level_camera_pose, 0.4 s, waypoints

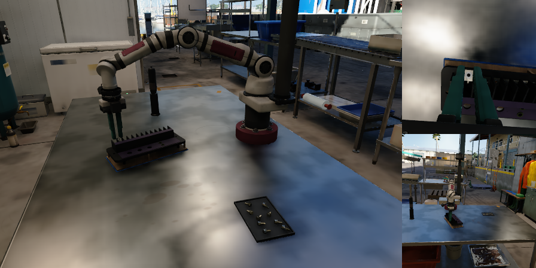R -314 404 938, -1 100 2, 82 0 57, 13. Camera 480, -1 40 92, 100 2 0
R421601485499600502582500557013

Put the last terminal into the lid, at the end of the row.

R421602484498600502582500557010
